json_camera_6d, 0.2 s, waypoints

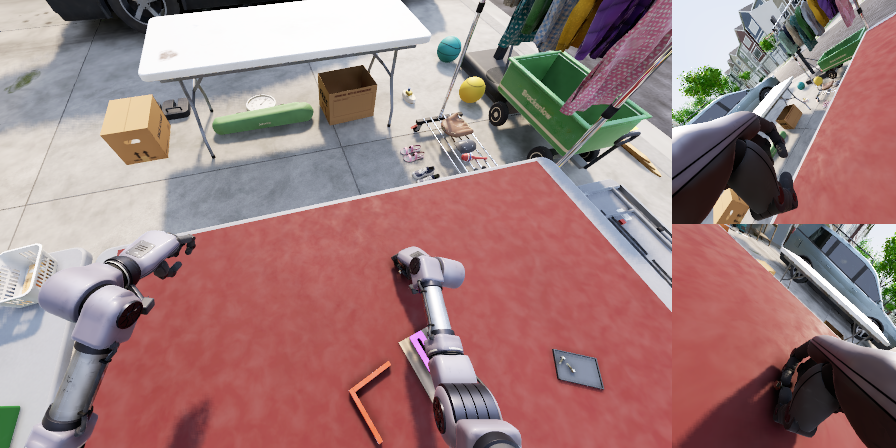R 222 157 929, 0 53 85, -46 -75 47, 0, tips 17 39 105, 22 56 105, 5 44 72, -11 40 63, -27 38 58. L -360 81 657, 0 29 96, -35 90 -27, 9, tips 16 -29 108, 22 -63 110, 5 -43 74, -11 -40 66, -27 -37 59. Base. Head 0 58. Camera 1627, 0 -53 -85
{"right": {"position": [0.222, 0.157, 0.929], "rotation": [-0.887, 0.389, -0.248, -0.461, -0.752, 0.471], "gripper": 0.000, "thumb": [0.017, 0.039, 0.105], "index": [0.022, 0.056, 0.105], "middle": [0.005, 0.044, 0.072], "ring": [-0.011, 0.040, 0.063], "little": [-0.027, 0.038, 0.058]}, "left": {"position": [-0.360, 0.081, 0.657], "rotation": [0.939, 0.329, -0.103, -0.345, 0.897, -0.275], "gripper": 0.009, "thumb": [0.016, -0.029, 0.108], "index": [0.022, -0.063, 0.110], "middle": [0.005, -0.043, 0.074], "ring": [-0.011, -0.040, 0.066], "little": [-0.027, -0.037, 0.059]}, "base": [0.000, 0.000, 0.000], "head": [-0.001, 1.012]}

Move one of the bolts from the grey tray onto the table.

{"right": {"position": [0.222, 0.157, 0.929], "rotation": [-0.887, 0.390, -0.248, -0.462, -0.752, 0.470], "gripper": 0.000, "thumb": [0.018, 0.048, 0.102], "index": [0.021, 0.049, 0.102], "middle": [0.005, 0.044, 0.069], "ring": [-0.011, 0.040, 0.060], "little": [-0.027, 0.038, 0.056]}, "left": {"position": [-0.360, 0.081, 0.657], "rotation": [0.939, 0.329, -0.103, -0.345, 0.898, -0.274], "gripper": 0.009, "thumb": [0.016, -0.030, 0.108], "index": [0.023, -0.063, 0.110], "middle": [0.005, -0.044, 0.074], "ring": [-0.011, -0.040, 0.066], "little": [-0.027, -0.037, 0.059]}, "base": [0.000, 0.000, 0.000], "head": [0.001, 1.012]}
